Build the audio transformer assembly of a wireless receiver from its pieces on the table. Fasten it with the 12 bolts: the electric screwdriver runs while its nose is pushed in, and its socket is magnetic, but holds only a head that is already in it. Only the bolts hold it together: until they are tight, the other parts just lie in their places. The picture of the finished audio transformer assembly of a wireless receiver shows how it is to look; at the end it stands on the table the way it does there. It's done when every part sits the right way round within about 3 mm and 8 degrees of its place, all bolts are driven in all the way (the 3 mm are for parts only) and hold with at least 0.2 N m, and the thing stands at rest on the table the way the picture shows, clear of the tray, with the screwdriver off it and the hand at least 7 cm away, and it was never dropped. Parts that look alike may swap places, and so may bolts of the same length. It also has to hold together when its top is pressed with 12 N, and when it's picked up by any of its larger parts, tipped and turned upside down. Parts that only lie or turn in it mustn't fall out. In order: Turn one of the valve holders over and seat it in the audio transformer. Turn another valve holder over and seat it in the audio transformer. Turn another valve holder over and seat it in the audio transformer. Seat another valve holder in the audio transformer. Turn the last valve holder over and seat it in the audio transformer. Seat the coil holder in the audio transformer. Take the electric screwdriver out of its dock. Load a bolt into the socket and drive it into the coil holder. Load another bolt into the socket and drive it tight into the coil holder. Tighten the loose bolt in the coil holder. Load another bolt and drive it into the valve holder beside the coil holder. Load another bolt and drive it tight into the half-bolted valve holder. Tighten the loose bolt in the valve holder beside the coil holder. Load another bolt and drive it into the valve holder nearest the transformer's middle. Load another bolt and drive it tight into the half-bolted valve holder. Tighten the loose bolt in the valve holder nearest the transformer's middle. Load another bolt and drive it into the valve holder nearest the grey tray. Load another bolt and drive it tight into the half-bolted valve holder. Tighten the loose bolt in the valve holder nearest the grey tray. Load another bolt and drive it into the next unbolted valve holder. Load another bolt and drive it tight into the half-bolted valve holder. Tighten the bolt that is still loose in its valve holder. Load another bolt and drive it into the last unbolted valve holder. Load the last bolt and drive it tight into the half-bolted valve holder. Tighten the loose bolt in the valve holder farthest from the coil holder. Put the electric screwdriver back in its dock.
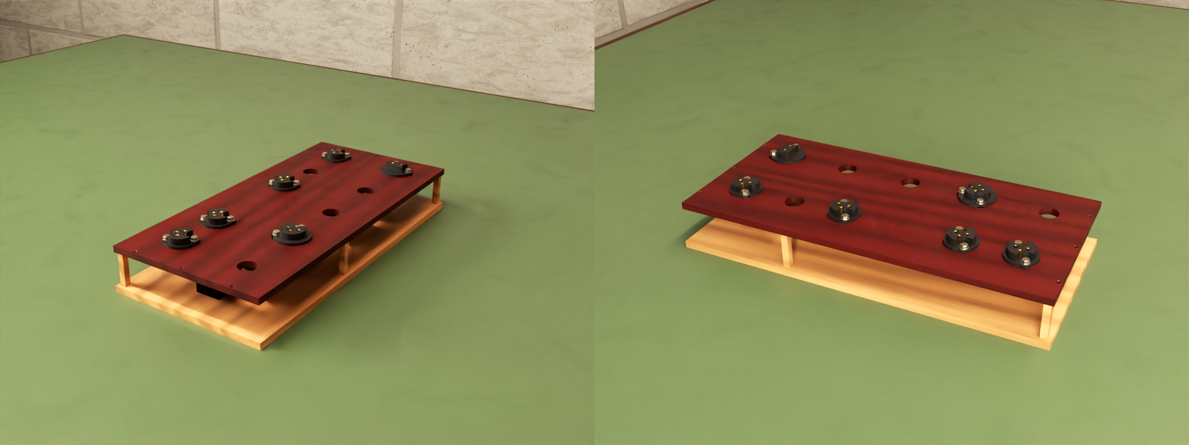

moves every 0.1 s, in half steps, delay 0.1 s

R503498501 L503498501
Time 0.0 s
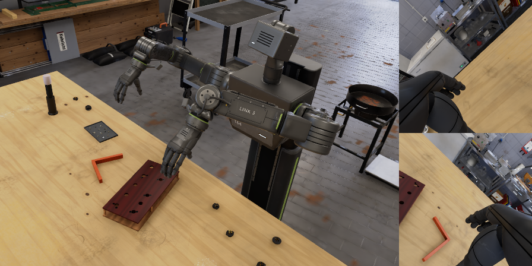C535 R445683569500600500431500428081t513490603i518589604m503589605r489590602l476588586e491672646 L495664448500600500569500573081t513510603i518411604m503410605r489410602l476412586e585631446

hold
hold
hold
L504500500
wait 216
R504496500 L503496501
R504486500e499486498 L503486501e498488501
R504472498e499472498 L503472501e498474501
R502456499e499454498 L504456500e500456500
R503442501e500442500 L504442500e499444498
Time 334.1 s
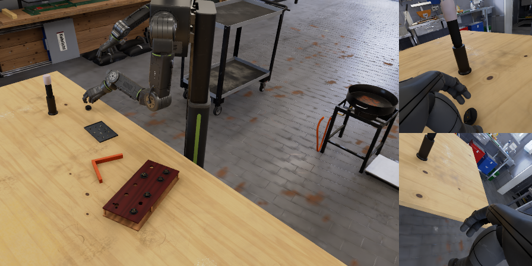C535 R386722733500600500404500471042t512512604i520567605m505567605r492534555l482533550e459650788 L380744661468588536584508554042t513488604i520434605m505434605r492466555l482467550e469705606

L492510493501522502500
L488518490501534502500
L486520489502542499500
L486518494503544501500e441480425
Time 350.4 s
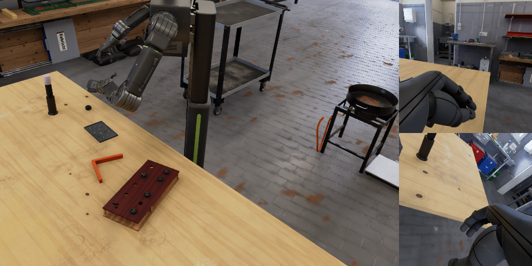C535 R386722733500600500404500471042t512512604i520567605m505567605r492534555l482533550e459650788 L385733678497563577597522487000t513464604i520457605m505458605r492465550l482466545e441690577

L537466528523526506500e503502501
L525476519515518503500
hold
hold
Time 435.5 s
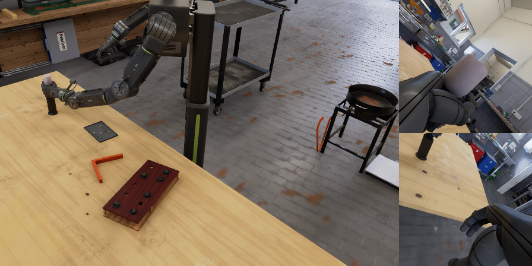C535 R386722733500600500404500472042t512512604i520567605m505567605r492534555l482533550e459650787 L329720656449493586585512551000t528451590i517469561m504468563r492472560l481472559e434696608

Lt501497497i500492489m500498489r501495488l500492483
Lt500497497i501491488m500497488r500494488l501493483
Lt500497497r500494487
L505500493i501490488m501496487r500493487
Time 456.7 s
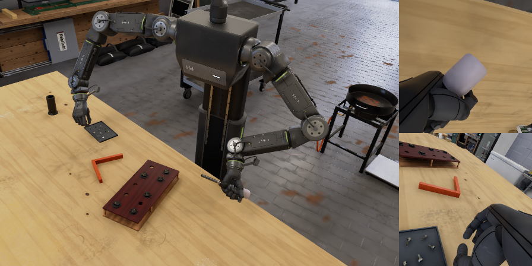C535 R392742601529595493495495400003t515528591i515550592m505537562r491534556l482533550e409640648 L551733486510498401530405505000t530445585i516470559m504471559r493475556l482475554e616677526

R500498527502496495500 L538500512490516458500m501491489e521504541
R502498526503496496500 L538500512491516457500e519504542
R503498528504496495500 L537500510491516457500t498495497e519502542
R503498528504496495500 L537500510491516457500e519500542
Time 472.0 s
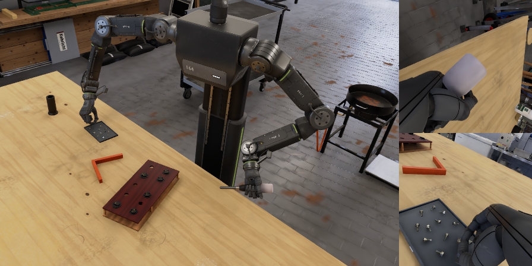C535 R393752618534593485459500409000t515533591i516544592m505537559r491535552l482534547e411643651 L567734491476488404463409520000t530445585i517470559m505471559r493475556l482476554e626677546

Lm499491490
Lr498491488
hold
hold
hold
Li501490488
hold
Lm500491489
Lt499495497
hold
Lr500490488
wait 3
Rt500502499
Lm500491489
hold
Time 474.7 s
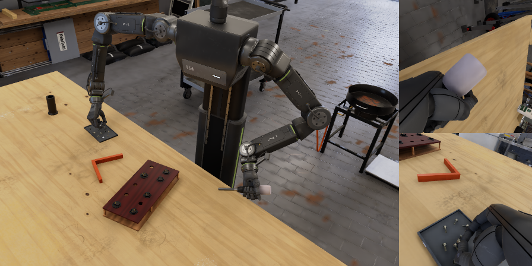C535 R405751611541591491460508409000t515533591i516544592m505537558r491535552l482534547e410640651 L566736492476489404463409520000t530445585i517470559m505471559r493475556l482476554e624679549

R615482430515498481500 L492514506t498495498e488518529
R615482430513498482500 L494508505503498501500
R615488427511496486500t500502499 L496504505e490510525
R613494422511494490500 L496502505
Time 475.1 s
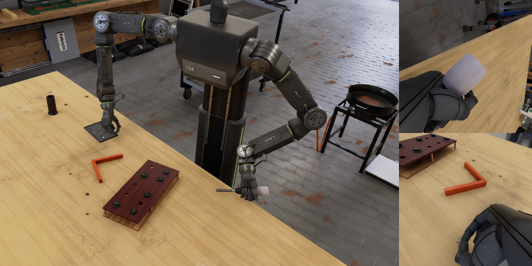C535 R427748598551586500463522410000t515533590i516544592m505537558r491535552l482534546e410639650 L564739493477489403463409519000t530446586i517470559m505471559r492475556l482476554e622682554

R611498418508494494500 L497502504m501491490e494508523
R605498419506492495500 L496504502
R601498421507492496500 L498504501t498494496r499490488
R600494419507492496500 L496502502
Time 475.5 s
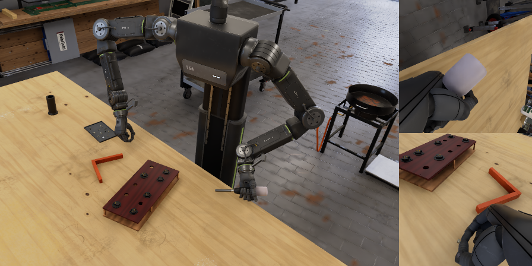C535 R445748584555584506467528410000t515533590i516544592m505537558r491535552l482534546e409647646 L563740493477490403463409519000t530446587i517470559m505471559r492475556l482476554e621684557

R601490417507492496500 L496502502
R600488419505492497500 Lm499491489
R599484422503492501500 L496502502
R598478425500494504500
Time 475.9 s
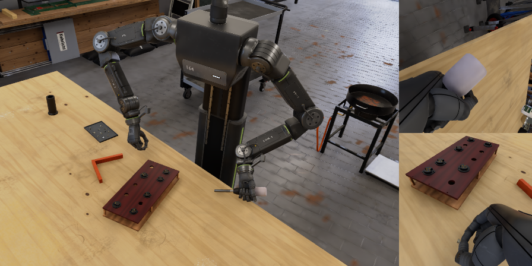C535 R462747571556582512472532409000t515533590i516543592m505537558r491535552l482534546e410658639 L563740493477490403463409519000t530445586i517470559m505471559r492475556l482476554e621685558

R598472423496494506500 L496502502
R595468422495494507500
R595464422493494508500 L496502502t498494496
R594462420493494508500 L496502502
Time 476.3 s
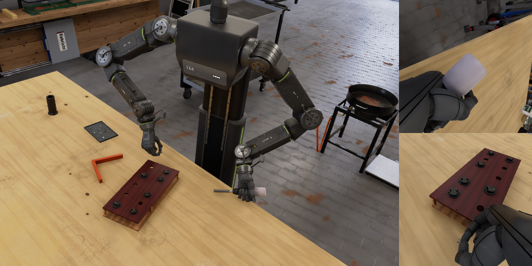C535 R478743557552584513475530408000t515533590i516543592m505537558r491535552l482534546e414671629 L562741493477489403463409519000t530445586i517470559m505471559r492475556l482476554e620685558

R594464420493494508500e548566410 L496502502i501490488r500490488
R594476420491496509500 L497502504
R595492422489498510500 L497502504
R593512423485500510500 L497502504t498495496
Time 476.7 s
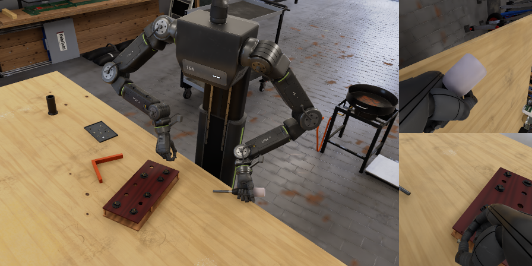C535 R494738543548587511476525406000t515533590i516543592m505537558r491535552l482534546e422683615 L561741493477490403463409519000t530445586i516470559m505471559r493475556l482476554e619686558

R594530425481500512500e590560431 L497500504
R594546425479500511500 L497500504
R593554423479502511500t500502498 Lr499490488
R588556426479502511500e603540447
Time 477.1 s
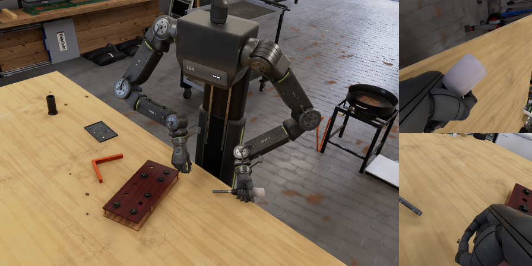C535 R509743530542591502475514404000t515533590i516543592m505537558r491535552l482534546e437694602 L561742494477490403463409519000t530444585i516470559m505471559r493475556l482476554e619686559

R579554435480502510500 L499498503t498496498i502491488
R563550452482502509500
R548546471 L497500504
R527538486493500504500
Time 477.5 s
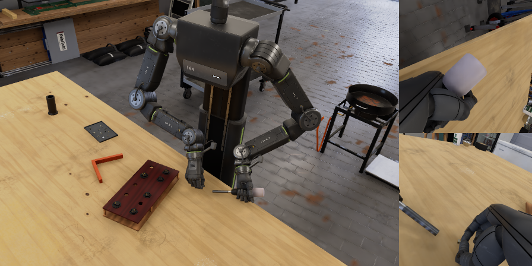C535 R522752518537593492473503404000t515533590i516543592m505537558r491535552l482534546e454699594 L561742494477490403463409519000t530445585i517470559m505471559r493475556l482476554e619686559

R512532496 L496502502r498491488
R502524499
R503518501
R500510500 Lm500491490
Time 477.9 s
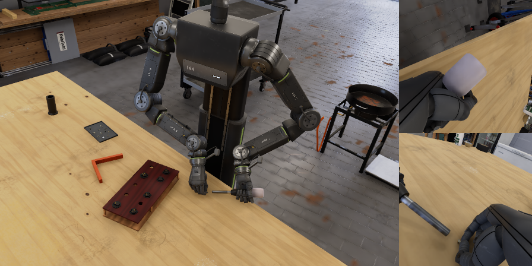C535 R525757517536593491474500404000t515533590i516543592m505537558r491535552l482534546e459701593 L560742494477490403463409519000t530445585i517470559m504471559r492475555l482476554e618687559

R498508501 L499498503
Rt501502500
Lt498496498
Lr499490488
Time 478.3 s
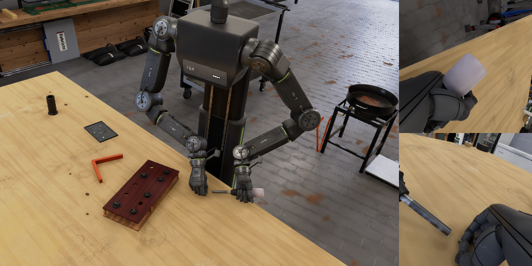C535 R525758516536593490474500404000t515533590i516543591m505537558r491535552l482534546e460701593 L560742494477489403463409519000t530445585i517470559m505471559r492475555l482476554e618687559

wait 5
Lr500490488
hold
Lt499496498
Li502491487
hold
hold
hold
Lm500491489r499490488
Lt498495497
hold
hold
Lr498490489
L498500501
Ri500499500 L496504500
L491506500
L488508499
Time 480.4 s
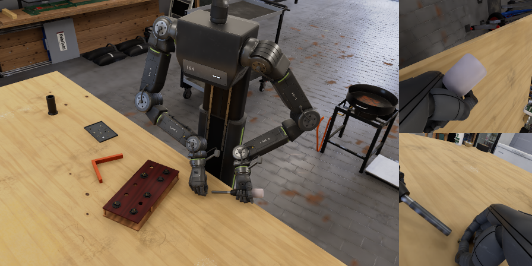C535 R525758516536593490474500404000t515533590i516543591m505537558r491535552l482534546e460701593 L560743494477489403463409519000t530445586i517470559m505471559r492475556l482476554e618687559

L489508501i501490488
L490506503
R499502503 L492504502t498495496
hold
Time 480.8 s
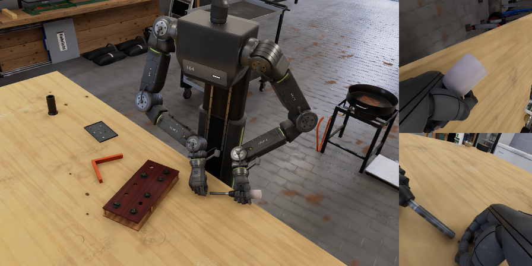C535 R525758516536593490474500404000t515533590i516543591m505537558r491535552l482534546e460701593 L559744494477489403463409519000t530445586i516470559m505471559r492475556l482476554e616689559

L498500501r499490488
hold
hold
hold
Lt498496498
hold
Lr500490488
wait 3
Lt499496498
Li502491487
hold
Lr499491488
hold
hold
Lr498490488
Rt500504498i500497499m500500499r500500499 L498498501
Rt501505498m500500498r500500498l500500499 L496498502
Rl500501498 L494498501
Rm500500498r500501498 L490500503
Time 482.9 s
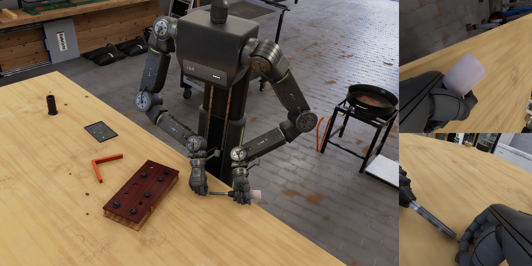C535 R525758516536593490474500404000t515533590i516543591m505537557r491535551l482534546e460701593 L558745493477490403463409518000t530445586i517470559m505471559r492475555l482476554e616689559

Rr500501498 L488500504
Rm500501498 L488500504r499490488
L489500505
L489500505m499491490
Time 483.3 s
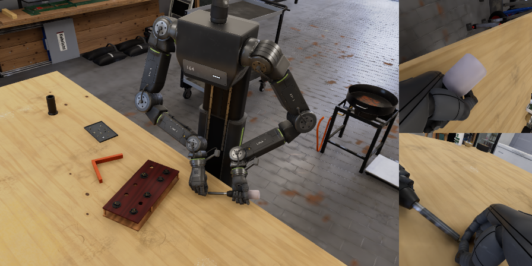C535 R525758517536593490474500404000t515533590i516543591m506537555r491535549l482535544e460701593 L557745494477490403464409518000t530445586i517470559m505471559r492475555l482476554e615690559

L488500506
L487500505
L487500505
L487500505
